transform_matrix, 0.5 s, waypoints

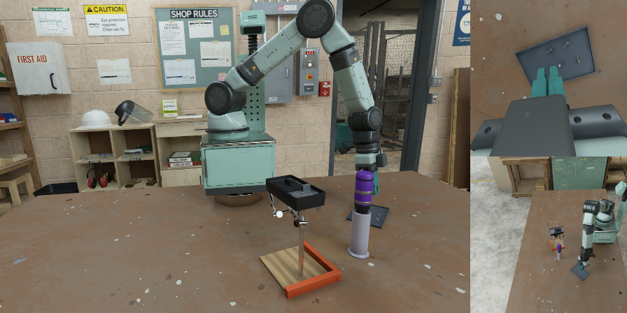R 212 408 82, 13 13 -98, 60 -80 -2, 6. Camera 917 -73 391, -97 7 -24, 8 100 -4
matrix: 0.789 0.602 0.127 0.212 0.589 -0.798 0.125 0.408 0.177 -0.024 -0.984 0.082; gripper: 0.006

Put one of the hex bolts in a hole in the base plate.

matrix: 0.599 0.771 0.217 0.281 0.647 -0.625 0.436 0.330 0.472 -0.120 -0.873 0.245; gripper: 0.000
